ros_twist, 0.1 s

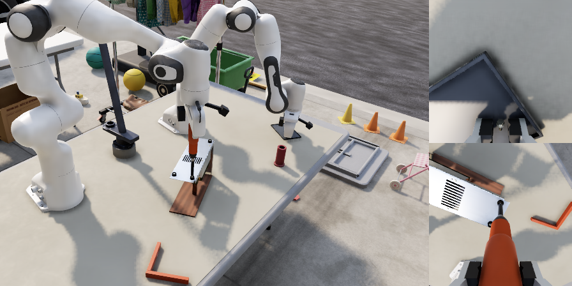R 481 -126 359, 1 1 -100, 74 -67 0, 35. L 484 623 15, 0 0 -100, 40 -92 0, 13. Camera 1164 -1007 1012, -48 70 -53, 80 59 6

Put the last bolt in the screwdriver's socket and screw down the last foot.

right_twist: {linear: {x: 0.000, y: 0.000, z: 0.000}, angular: {x: 0.00, y: 0.00, z: 0.00}}
right_gripper: {position: 0.000}
left_twist: {linear: {x: 0.000, y: 0.000, z: 0.000}, angular: {x: 0.00, y: 0.00, z: 0.00}}
left_gripper: {position: 0.021}
